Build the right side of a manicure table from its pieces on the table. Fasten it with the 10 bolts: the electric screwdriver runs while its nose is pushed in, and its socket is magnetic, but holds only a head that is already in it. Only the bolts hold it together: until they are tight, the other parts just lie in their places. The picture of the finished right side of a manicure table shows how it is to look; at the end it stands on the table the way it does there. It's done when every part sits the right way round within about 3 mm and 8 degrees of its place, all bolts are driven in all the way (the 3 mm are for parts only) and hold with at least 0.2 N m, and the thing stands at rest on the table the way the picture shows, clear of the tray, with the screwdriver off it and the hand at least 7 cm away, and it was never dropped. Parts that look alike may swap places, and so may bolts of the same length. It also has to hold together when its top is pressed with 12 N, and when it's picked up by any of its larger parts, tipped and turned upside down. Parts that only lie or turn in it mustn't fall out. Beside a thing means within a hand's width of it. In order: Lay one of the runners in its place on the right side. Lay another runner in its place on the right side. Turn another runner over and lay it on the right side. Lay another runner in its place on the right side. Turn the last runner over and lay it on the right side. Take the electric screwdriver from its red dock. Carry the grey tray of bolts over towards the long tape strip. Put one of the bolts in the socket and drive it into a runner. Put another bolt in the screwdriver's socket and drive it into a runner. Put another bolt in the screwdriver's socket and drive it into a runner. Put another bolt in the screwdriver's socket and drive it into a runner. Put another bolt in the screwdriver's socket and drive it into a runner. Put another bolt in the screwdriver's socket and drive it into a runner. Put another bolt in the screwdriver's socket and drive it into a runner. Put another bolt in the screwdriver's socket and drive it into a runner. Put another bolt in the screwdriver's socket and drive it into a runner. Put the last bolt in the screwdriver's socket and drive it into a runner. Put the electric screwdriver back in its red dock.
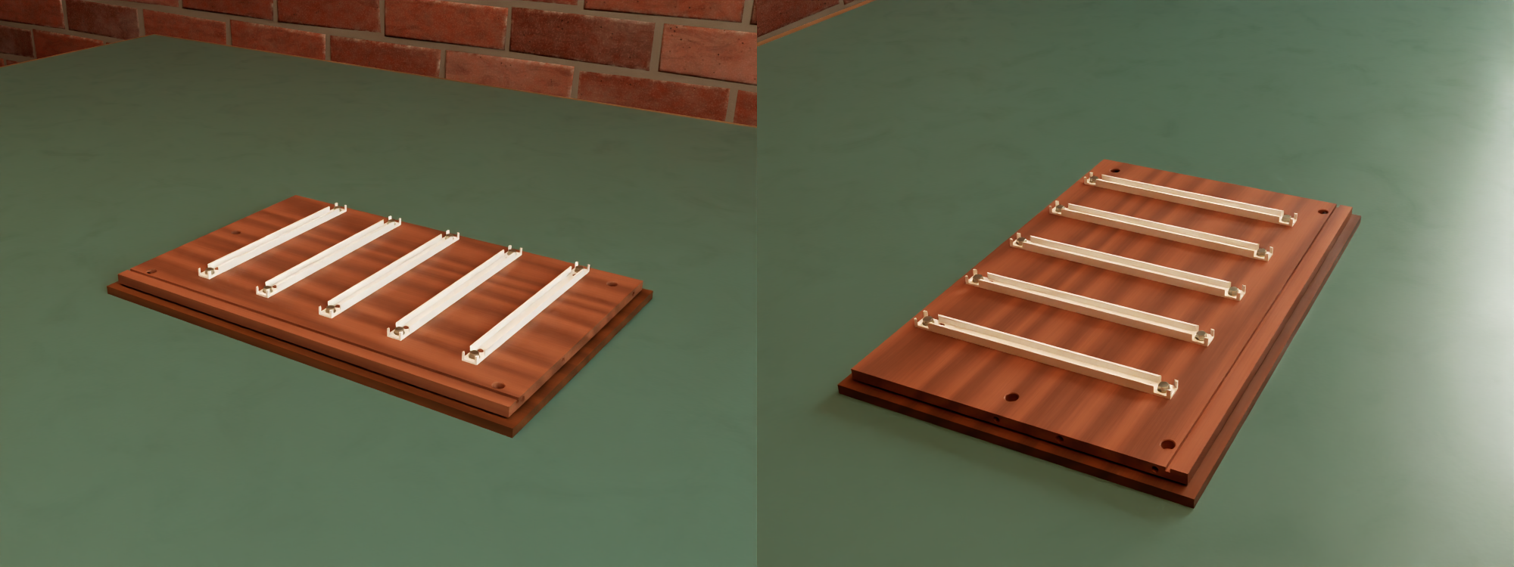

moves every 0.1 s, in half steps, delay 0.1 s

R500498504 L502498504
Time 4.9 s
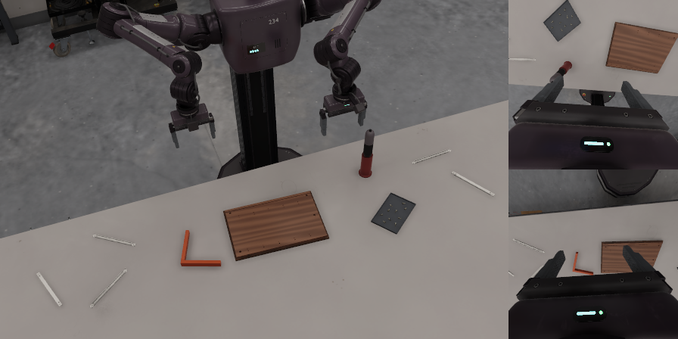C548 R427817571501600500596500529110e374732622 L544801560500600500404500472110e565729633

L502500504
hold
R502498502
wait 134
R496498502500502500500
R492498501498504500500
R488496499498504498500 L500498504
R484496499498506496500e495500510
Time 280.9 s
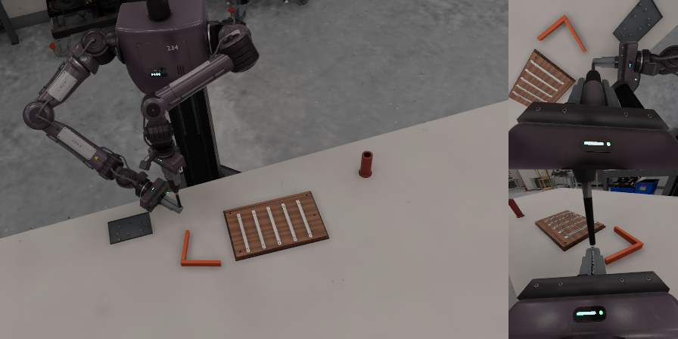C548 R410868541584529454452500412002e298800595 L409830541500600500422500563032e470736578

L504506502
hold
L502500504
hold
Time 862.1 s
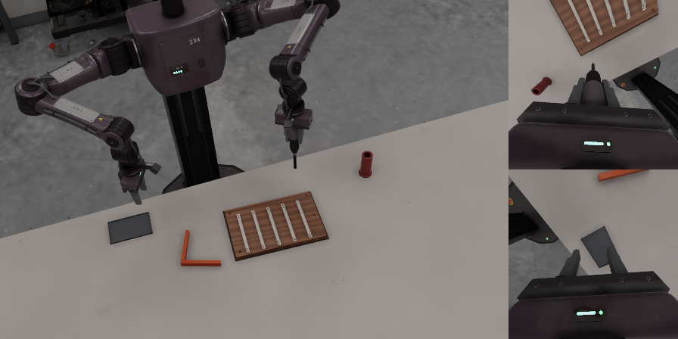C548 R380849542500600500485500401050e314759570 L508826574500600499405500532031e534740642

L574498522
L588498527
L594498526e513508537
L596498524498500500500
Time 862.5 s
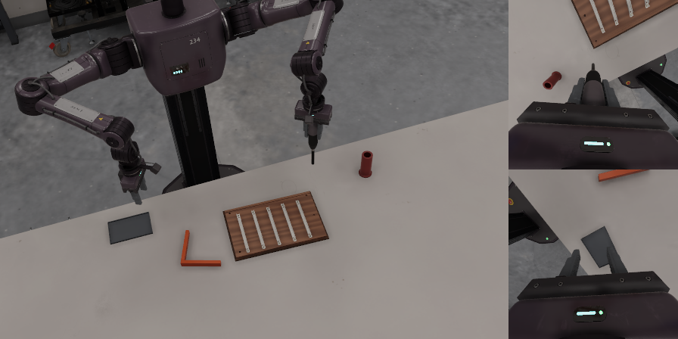C548 R380849543500600500485500401050e314759570 L526826579500600499405500532031e538742650

L598496522
L598496522
L596496522e500500506
L596498524
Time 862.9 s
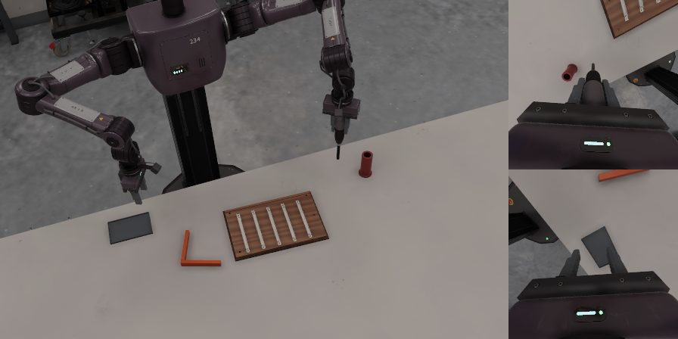C548 R380849543500600500485500401050e314758570 L548826583499600499405500532031e540745657

L590496523
L578496522
L562496517
L541496513
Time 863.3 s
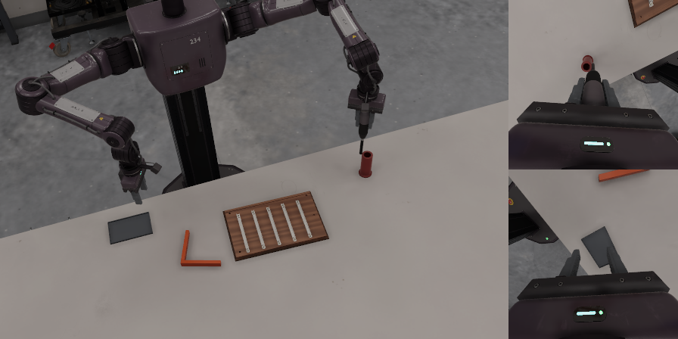C548 R380849543500600500485500401050e314758570 L568826588499600498405500532031e540746657

L521496506
L506496503
hold
hold
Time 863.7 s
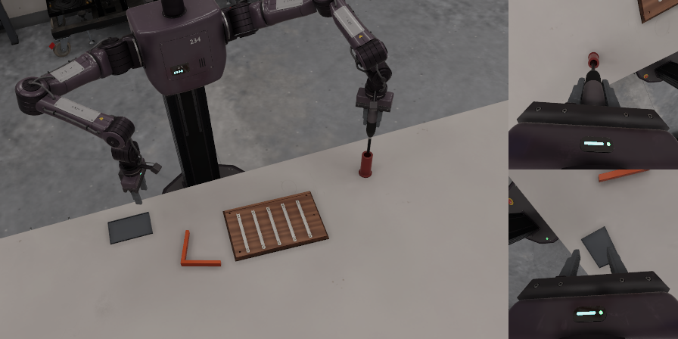C548 R380849543500600500485500401050e314758570 L573826589500600499405500532031e540746656

L496496502498500500500
hold
hold
hold
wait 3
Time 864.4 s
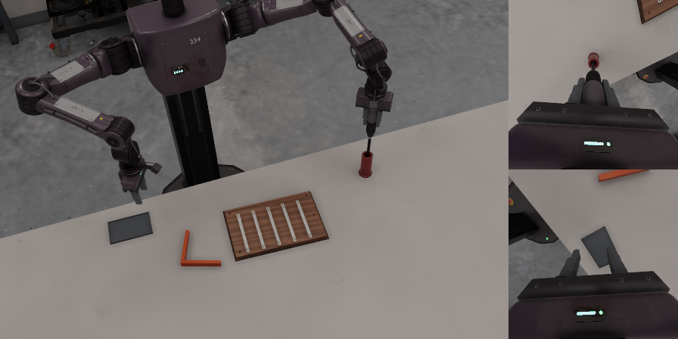C548 R380849543500600500485500401050e314758570 L573826589500600498405500532031e540746657

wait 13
L496498502
L496500502
L496504502
L496508502
L496510504
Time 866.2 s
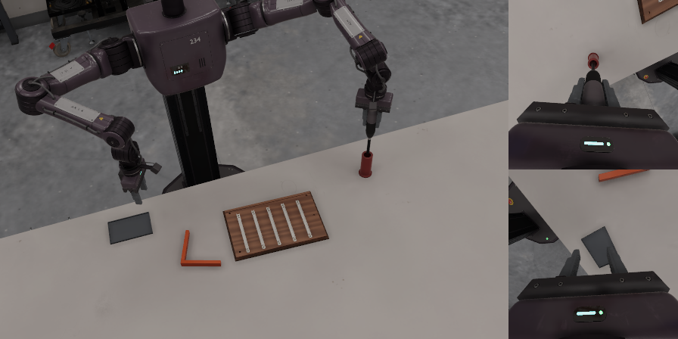C548 R380849543500600500485500401050e314758570 L572827589500600498405500532031e540747657

L498510504e497498492
L498508504
L496506502
L496506502
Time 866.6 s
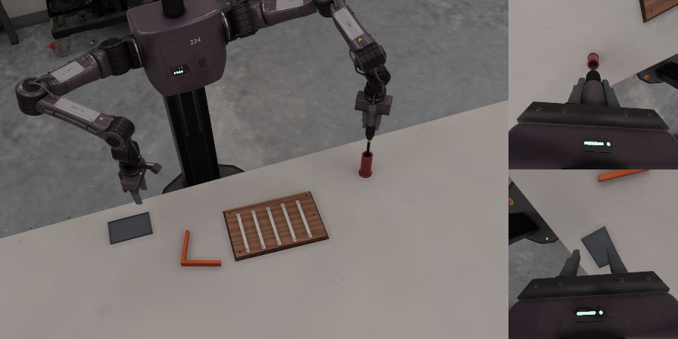C548 R380849543500600500485500401050e314759570 L572830590500600498405500532031e540747657

L498504502
L498502502
hold
hold
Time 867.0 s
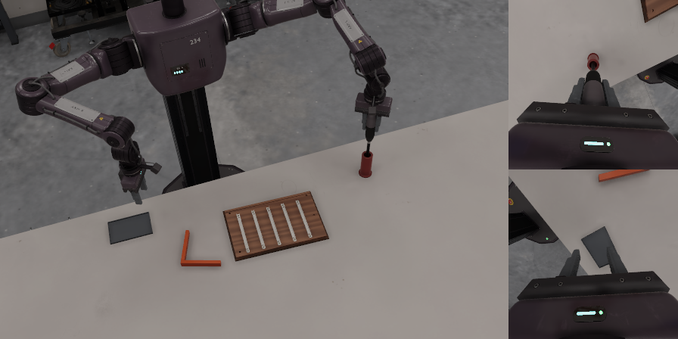C548 R380849543500600500485500401050e314759570 L572832590499600498405500532031e540748657

L496496502
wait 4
L498496502
hold
L498498502
L496502502
L496510502
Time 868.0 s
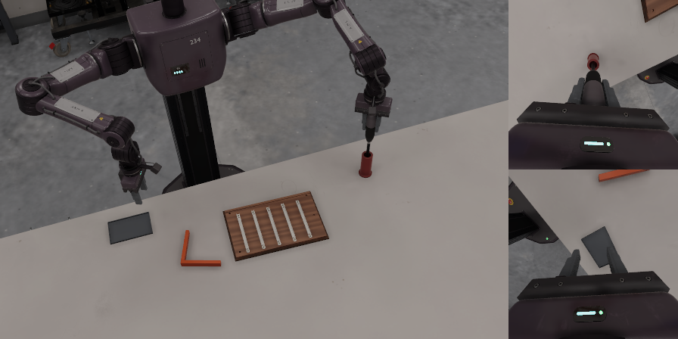C548 R380849543500600500485500401050e314759570 L572833590500600498405500532031e541748657

L496522502
L498532502
L498538502
L498542502e505526488
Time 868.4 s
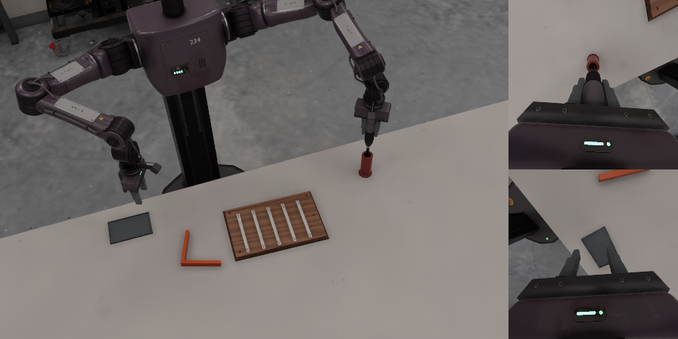C548 R380849543500600500485500401050e314759570 L572839590499600498405500532031e541750656

L498542502
L500538504
L498528502e503522488
L496520500
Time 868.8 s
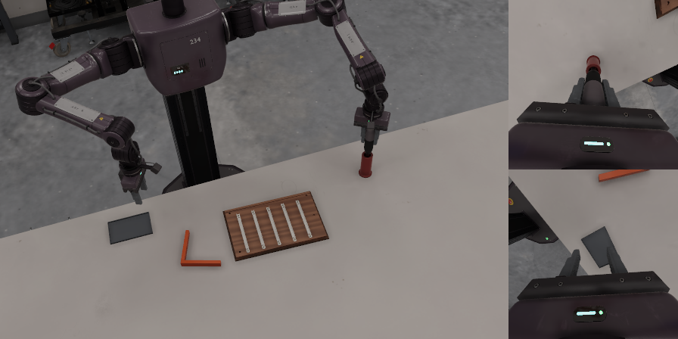C548 R380849543500600500485500401050e314759570 L573849590499600498405500532031e542755655

L498514502
L498506502
L496502502
L496502502500500500529
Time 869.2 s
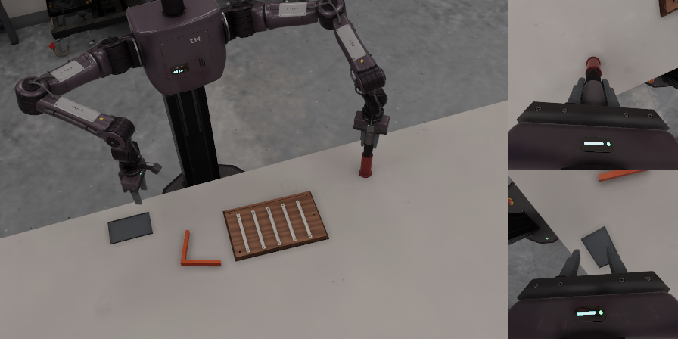C548 R380849543500600500485500401050e314758570 L572852590499600498405500532031e542758655

hold
hold
hold
hold
